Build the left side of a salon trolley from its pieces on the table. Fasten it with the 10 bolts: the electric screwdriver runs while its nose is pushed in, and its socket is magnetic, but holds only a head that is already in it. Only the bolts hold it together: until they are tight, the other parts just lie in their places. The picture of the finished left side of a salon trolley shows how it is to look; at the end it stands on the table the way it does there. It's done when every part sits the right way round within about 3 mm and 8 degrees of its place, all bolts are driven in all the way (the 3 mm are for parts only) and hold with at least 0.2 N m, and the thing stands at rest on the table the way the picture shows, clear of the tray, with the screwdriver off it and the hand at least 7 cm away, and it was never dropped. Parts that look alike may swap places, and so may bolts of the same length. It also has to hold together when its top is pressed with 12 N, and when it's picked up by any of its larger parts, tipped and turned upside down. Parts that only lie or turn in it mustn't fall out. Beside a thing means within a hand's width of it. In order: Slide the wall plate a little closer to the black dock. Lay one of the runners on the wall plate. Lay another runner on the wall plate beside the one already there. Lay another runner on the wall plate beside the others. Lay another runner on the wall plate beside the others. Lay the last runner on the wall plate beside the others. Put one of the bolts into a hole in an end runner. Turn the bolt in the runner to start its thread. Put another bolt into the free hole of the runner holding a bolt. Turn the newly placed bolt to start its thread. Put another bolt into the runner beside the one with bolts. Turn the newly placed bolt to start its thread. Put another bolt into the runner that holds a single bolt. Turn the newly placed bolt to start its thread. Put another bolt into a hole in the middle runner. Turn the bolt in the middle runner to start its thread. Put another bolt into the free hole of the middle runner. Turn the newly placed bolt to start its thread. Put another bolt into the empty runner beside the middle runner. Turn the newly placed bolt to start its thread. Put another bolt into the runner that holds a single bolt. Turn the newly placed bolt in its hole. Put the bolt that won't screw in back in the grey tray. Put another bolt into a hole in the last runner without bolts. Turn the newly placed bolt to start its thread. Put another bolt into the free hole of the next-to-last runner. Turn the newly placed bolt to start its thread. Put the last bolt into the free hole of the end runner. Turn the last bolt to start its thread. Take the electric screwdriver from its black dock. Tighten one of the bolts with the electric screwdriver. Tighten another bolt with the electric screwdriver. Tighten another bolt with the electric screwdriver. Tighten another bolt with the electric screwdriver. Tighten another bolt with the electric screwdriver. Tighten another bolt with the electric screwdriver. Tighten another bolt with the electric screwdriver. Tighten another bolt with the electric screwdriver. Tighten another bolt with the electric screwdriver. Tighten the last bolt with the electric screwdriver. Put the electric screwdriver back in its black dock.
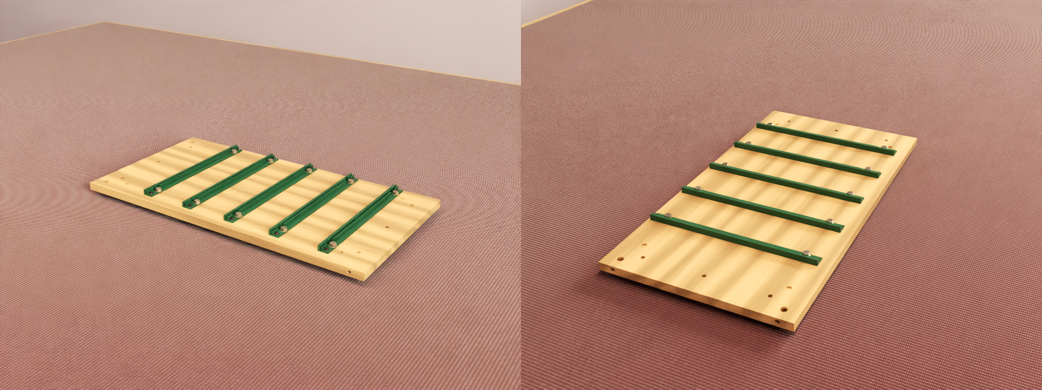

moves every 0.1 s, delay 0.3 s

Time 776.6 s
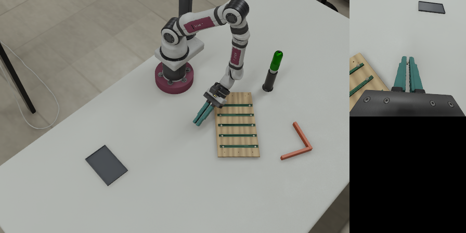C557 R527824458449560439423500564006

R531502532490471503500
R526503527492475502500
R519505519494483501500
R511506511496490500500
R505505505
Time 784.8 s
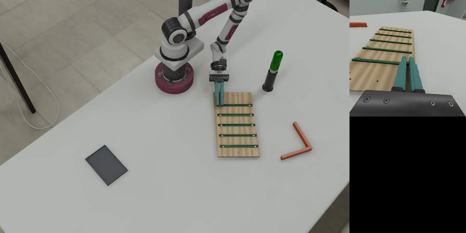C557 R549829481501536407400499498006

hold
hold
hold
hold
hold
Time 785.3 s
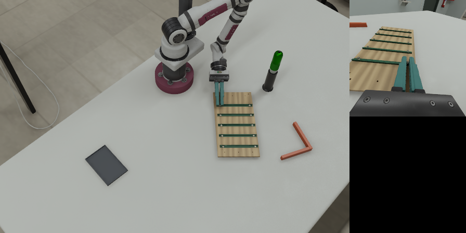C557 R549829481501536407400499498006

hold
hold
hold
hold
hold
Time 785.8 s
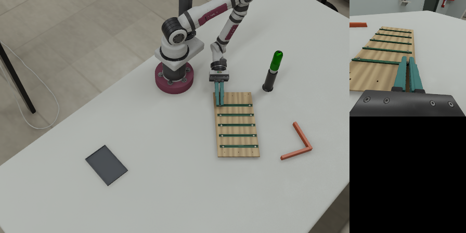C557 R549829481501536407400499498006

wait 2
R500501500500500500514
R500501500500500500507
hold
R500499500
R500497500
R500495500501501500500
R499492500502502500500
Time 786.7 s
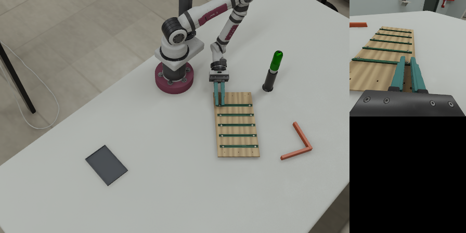C557 R549829481501536407400499498013

R499492500505505503500
R500495501509509507500
R500499501516514512500
R499500502524516515500
R499500502531514515500
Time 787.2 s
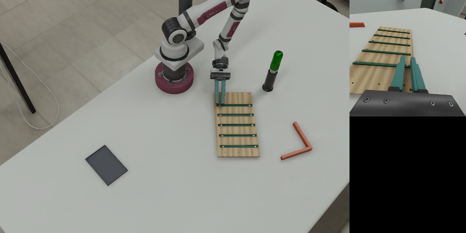C557 R549826481493543410400494506013

R499500503535509513500
R499500503537503509500
R499500503537498504487
R499500502535493499500
R499500502532489495500
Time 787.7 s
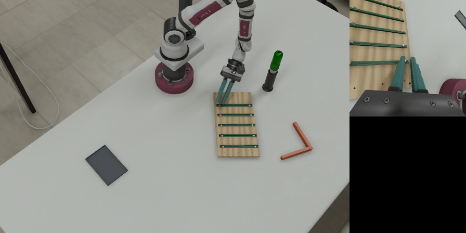C557 R549826482464578449407465512013

R499500502527485491500
R499500503523482489500
R499501503518479488500
R499501503513477487500
R498501502508478488500
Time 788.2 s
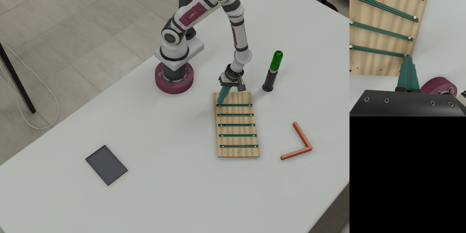C557 R549827483480597491406478475000

R498501501503481491500
R499501501501486494500
R500501501500492497500
R500501500500497499500
hold
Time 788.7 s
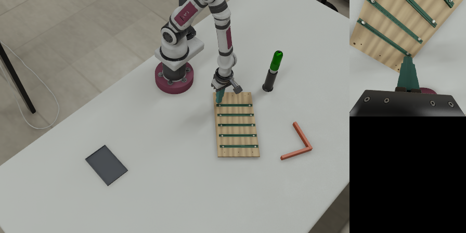C557 R548827484499600500418499443000

hold
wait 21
R501502499
R502504497
R503505496
R503505496
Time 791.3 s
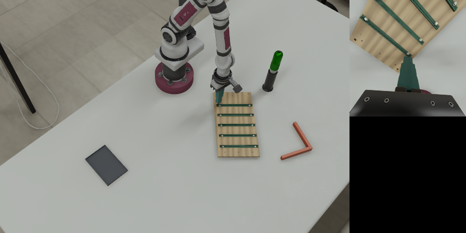C557 R548827484500600500420500440000

R503505496
R502504497
R501503499
R500502500
hold
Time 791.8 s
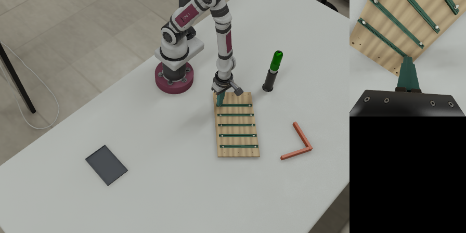C557 R550830482500600500420500440000

R500501500500502500500
R500502500500511500500
R500502500500524500500
R500502500500539500500
R500502500500551500500
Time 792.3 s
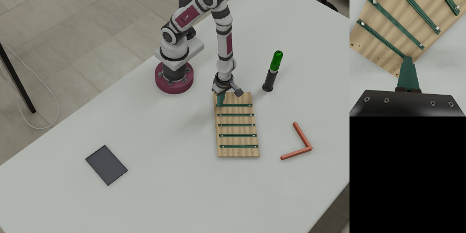C557 R550831482500600500418500443000

R500502500500557500500
R500502500500558500500
R500502500500559500500
R500502500500559500500
R500501500500559500500
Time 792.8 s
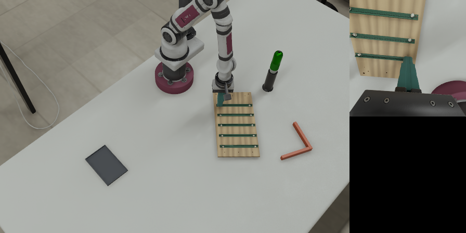C557 R549831481501600500400501509000

R500501500500558500500
R500502500500558500500
R500502500500558500500
R500502500500558500500
R500502500500558500500
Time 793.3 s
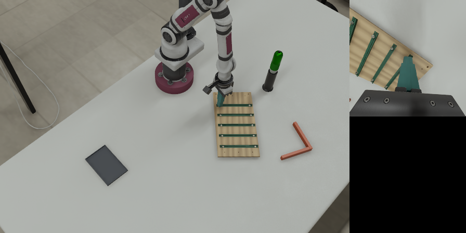C557 R549831482501600499468501595000

R500501500500558500500
R500501500501558500500
R500502500501558500500
R500502500500558500500
R500502500500558500500
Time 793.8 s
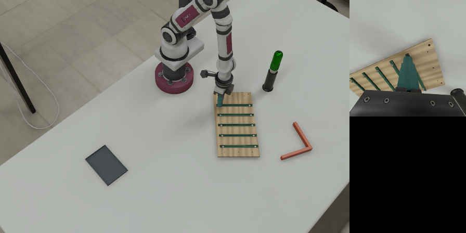C557 R549831482501600499566500575000

R500501500500558500500
R500501500500559500500
R500502500500559500500
R500502500500558500500
R500502500500558500500
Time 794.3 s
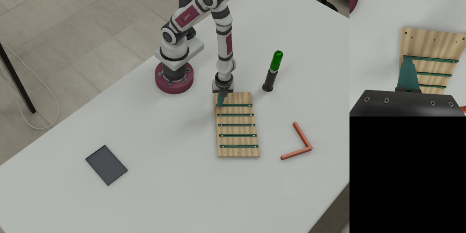C557 R549831483500600500598500480000

R500502500499558500500
R500502500499558500500
R500502500500558500500
R500502500500557500500
R500502500500549500500
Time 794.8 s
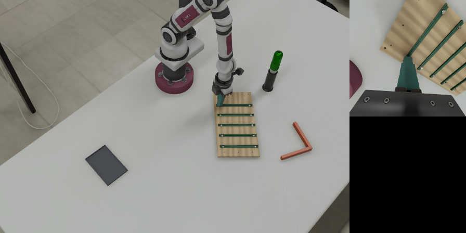C557 R550831482500600499532499405000

R500501500500537500500
R500500500500521500500
R500499500500505500500
R500498500500480500500
R500498500500459500500
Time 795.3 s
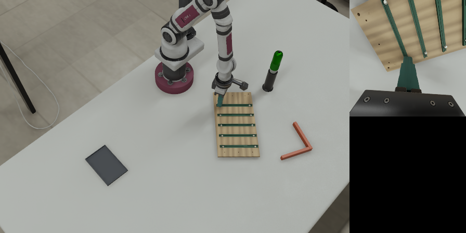C557 R550831482500600500454500411000

R500499500500447500500
R500500500500443500500
R500500500500442500500
R500500500500442500500
R500500500500443500500
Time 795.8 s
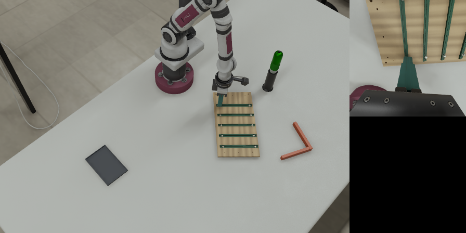C557 R550830482500600500505500400000

R500500500500443500500
R500501500500442500500
R500501500500446500500
R500502500500466500500
R500502500500491500500
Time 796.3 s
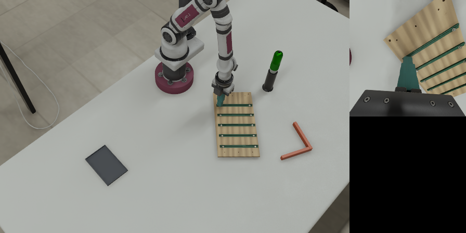C557 R549830483500600499589499455000

R500502500500519500500
R500501500500541500500
R500501500501554500500
R500501500501557500500
R500501500500558500500
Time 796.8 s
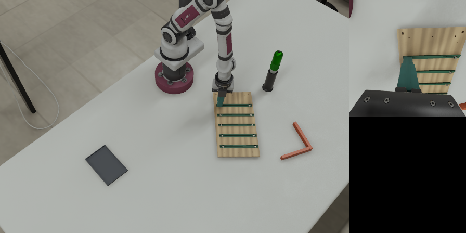C557 R549831483501600499597499475000

R500501500499559500500
R500501500500559500500
R500501500500559500500
R500502500500559500500
R500501500500555500500
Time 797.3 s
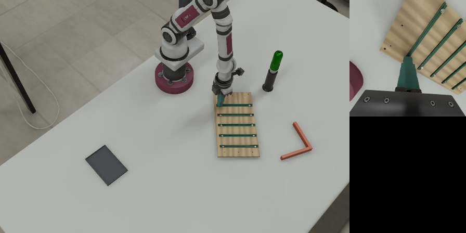C557 R550831482500600499529499404000

R500500500500535500500
R500498500500514500500
R498495501
R496493503
R494493504
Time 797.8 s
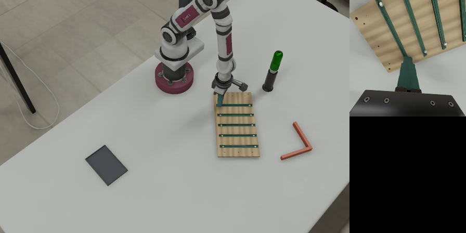C557 R550831482500600500449500414000

R494495504
hold
R499499501
hold
hold
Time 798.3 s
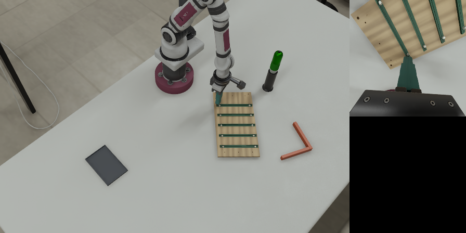C557 R548828483501600500448500415000

hold
hold
hold
hold
hold
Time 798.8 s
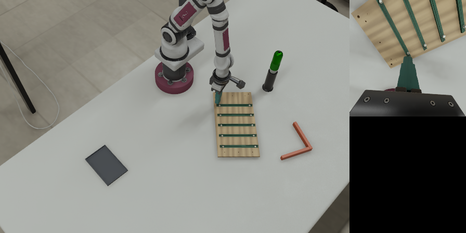C557 R547827483500600500448500415000

hold
hold
hold
hold
hold
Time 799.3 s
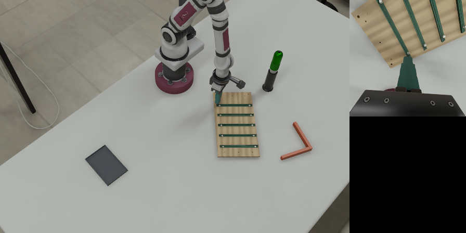C557 R547827483500600500448500415000

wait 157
R500498500
R500495500500499500500
R502487500500496500500
R505477500500492501500
R511470501501484502500
R516465502501475503500
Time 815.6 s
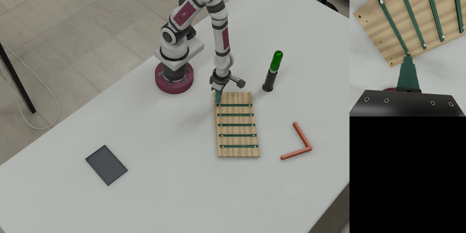C557 R547826483500600500449500414000

R520464504501468503500
R523463504501464504540
R524464505501462505540
R524463507500462504540
R524463508500462504540
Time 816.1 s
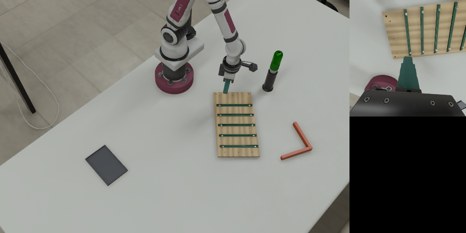C557 R555809485496600500487499401000

R524463509499461504533
R524464510499461504500
R523464511498462503500
R523464511498461503500
R523464512498461503500
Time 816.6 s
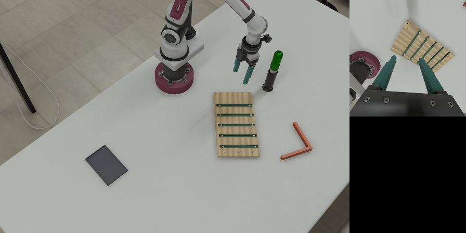C557 R568788489490599491559499419062

R522467513497462502500
R522471513496462501500
R522482514496461501500
R521494515496461501500
R520503516497462500500
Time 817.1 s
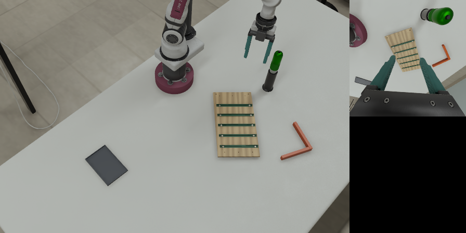C557 R578772495495598481595499469062

R519508516497462499500
R519509517497461498500
R518510518497461498500
R517510518497462497500
R516509517498464496500
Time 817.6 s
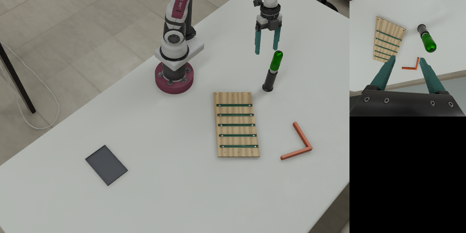C557 R589771504512596475590500544062

R514508515499469497500
R511507512499476498500
R506505508500485498500
R503503505500492498500
hold
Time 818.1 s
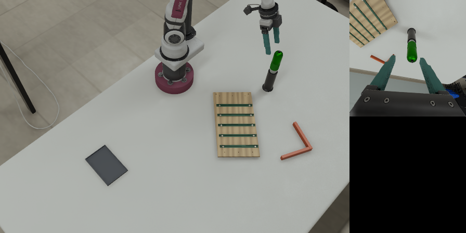C557 R597775511528594482553500585062

R500500501500499500500
R500500500
hold
hold
hold
hold
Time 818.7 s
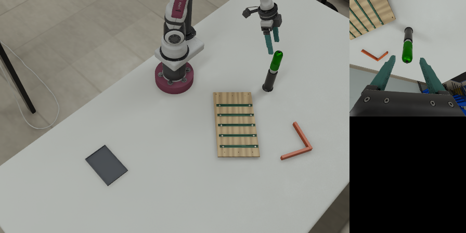C557 R598776513532594485544500590062

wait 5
R501503500
R502507499500500500496
R504516497
R507525495500500500491
R510531495
R510533495500500500497
R510531496
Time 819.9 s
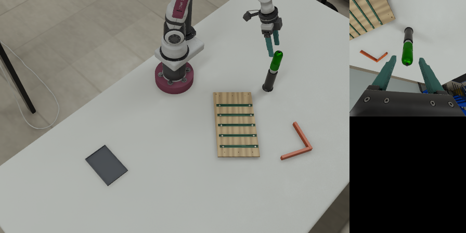C557 R600783512531594485544500590052

R509525497
R506516498
R502507498
R500502499
R500501500500500499503
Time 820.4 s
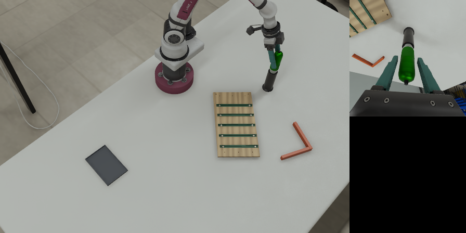C557 R604796510531594485544500590049

hold
R501499500500500500460
R500499500500500500460
R500500500500500500460
R500500500500500500460
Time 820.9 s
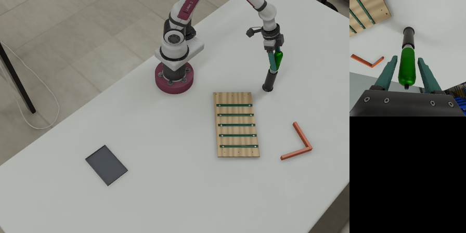C557 R604797509532594485544500590052

R500500500500500500461
hold
hold
hold
hold
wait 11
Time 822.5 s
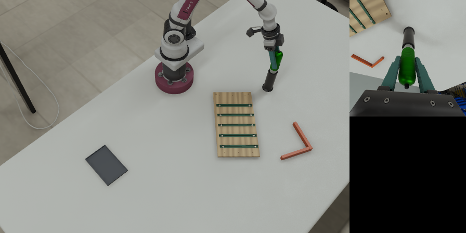C557 R604797509532594485544500590036

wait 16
R500499500
R500497500
R500490500
R500479500
R500470500
R500465500
R500463500
R500463500
R500463500
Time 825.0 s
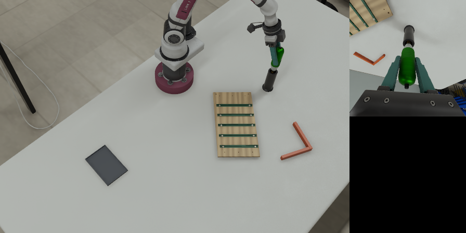C557 R604788509532594485544500590036

R499462499500501500500
R497464496500503500500
R492470491500507500500
R486478486500512500500
R479487481499518500500
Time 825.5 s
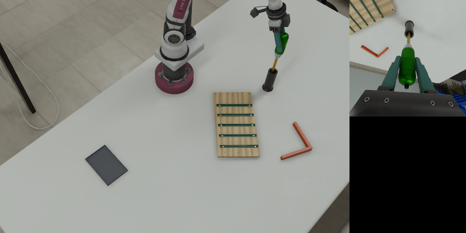C557 R603769509531594485545500590036

R474495478499521500500
R471498478500522500500
R469499478500523500500
R468500478499524500500
R467504479499524501500
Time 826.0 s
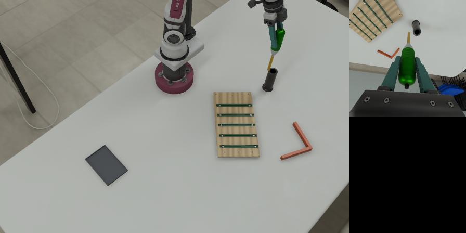C557 R595761502527594478564500577036

R467510481500524501500
R466518482500524501500
R465525483499524501500
R465529483499524501500
R465531485500524500500
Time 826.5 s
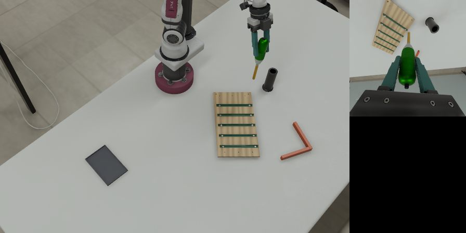C557 R579763491516594469590499544036

R464531486500523500500
R464532488500523501500
R467530490500521501500
R472526493500517501500
R480519496500512500500
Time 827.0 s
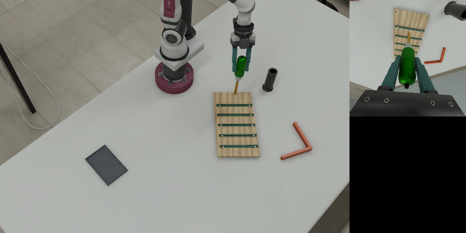C557 R559780482501594465600499500035

R489511498499507500500
R495504499
R498501500500501501500
hold
hold
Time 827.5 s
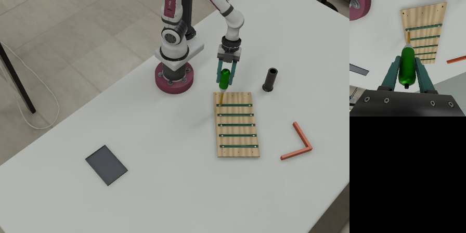C557 R549791480492594466597499477035

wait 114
R500498500
hold
R500498500
R500498500
hold
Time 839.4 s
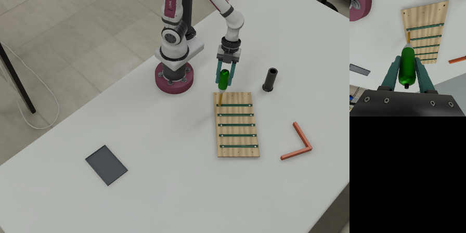C557 R548791480492594466597500476035

hold
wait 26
R501501502
R501502504
R501503504
R501503503500500499500
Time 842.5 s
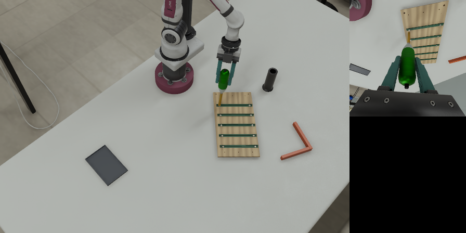C557 R548791480492594466597500476035

R501503502
R501502501
R500502501
R499502501
R500502500
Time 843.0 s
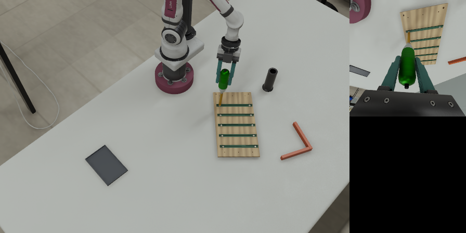C557 R549793481492594466597499476035

R500502500
R500503500
hold
hold
hold
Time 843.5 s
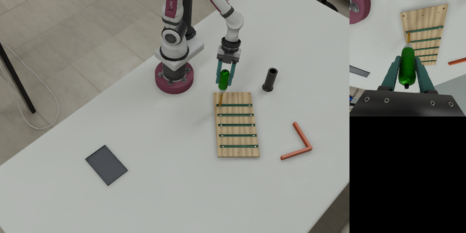C557 R549794482492594466597499477035

hold
hold
hold
hold
hold
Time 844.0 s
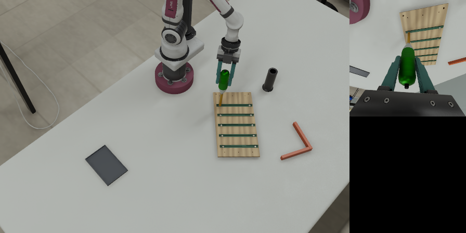C557 R549794481492594466597499477035

hold
hold
hold
hold
hold
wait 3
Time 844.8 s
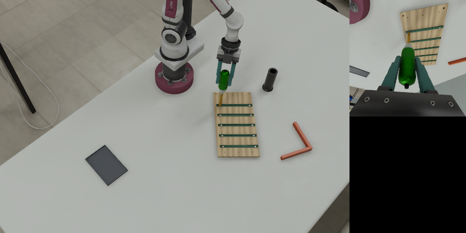C557 R549794481492594466597499477035

hold
hold
hold
hold
hold
